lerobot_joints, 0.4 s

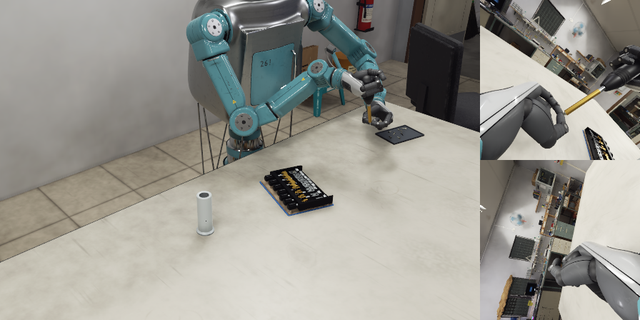R joints 35 -2 -47 110 -43 -61 166, 578 31 315, 74 60 30, 67 -63 -39, 0, tips 36 63 103, 19 34 73, 5 33 71. L joints 34 48 -55 106 70 -2 63, 503 77 127, 7 -98 -17, -100 -8 5, 0, tips 18 -41 105, 19 -54 107, 6 -45 63. Torso joints 261. Base. Camera 1350 -1232 823, -65 58 -48, 67 75 0
{"right_j1.pos": 35.4, "right_j2.pos": -1.9, "right_j3.pos": -47.0, "right_j4.pos": 109.7, "right_j5.pos": -43.3, "right_j6.pos": -60.5, "right_j7.pos": 166.0, "right_grip.pos": 0, "right_thumb_x.pos": 36.4, "right_thumb_y.pos": 63.2, "right_thumb_z.pos": 102.6, "right_index_x.pos": 19.4, "right_index_y.pos": 34.2, "right_index_z.pos": 72.6, "right_middle_x.pos": 5.4, "right_middle_y.pos": 33.1, "right_middle_z.pos": 71.4, "left_j1.pos": 33.9, "left_j2.pos": 48.4, "left_j3.pos": -54.9, "left_j4.pos": 106.4, "left_j5.pos": 70.3, "left_j6.pos": -1.9, "left_j7.pos": 63.4, "left_grip.pos": 0, "left_thumb_x.pos": 17.9, "left_thumb_y.pos": -41.4, "left_thumb_z.pos": 105.2, "left_index_x.pos": 19.3, "left_index_y.pos": -53.8, "left_index_z.pos": 107.1, "left_middle_x.pos": 6.3, "left_middle_y.pos": -45.2, "left_middle_z.pos": 62.7, "t1.pos": 261.1, "forward.pos": 0.0, "left.pos": 0.0, "turn_left.pos": 0.0}

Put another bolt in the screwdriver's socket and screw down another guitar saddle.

{"right_j1.pos": 35.6, "right_j2.pos": -1.9, "right_j3.pos": -47.0, "right_j4.pos": 109.8, "right_j5.pos": -42.9, "right_j6.pos": -60.8, "right_j7.pos": 165.6, "right_grip.pos": 0, "right_thumb_x.pos": 34.3, "right_thumb_y.pos": 65.9, "right_thumb_z.pos": 101.5, "right_index_x.pos": 21.7, "right_index_y.pos": 44.3, "right_index_z.pos": 55.8, "right_middle_x.pos": 5.6, "right_middle_y.pos": 44.2, "right_middle_z.pos": 56.6, "left_j1.pos": 38.7, "left_j2.pos": 50.0, "left_j3.pos": -62.2, "left_j4.pos": 105.3, "left_j5.pos": 72.5, "left_j6.pos": 4.3, "left_j7.pos": 63.7, "left_grip.pos": 0, "left_thumb_x.pos": 18.9, "left_thumb_y.pos": -48.3, "left_thumb_z.pos": 101.2, "left_index_x.pos": 20.3, "left_index_y.pos": -48.1, "left_index_z.pos": 103.4, "left_middle_x.pos": 6.3, "left_middle_y.pos": -44.5, "left_middle_z.pos": 63.4, "t1.pos": 261.2, "forward.pos": 0.0, "left.pos": 0.0, "turn_left.pos": 0.0}
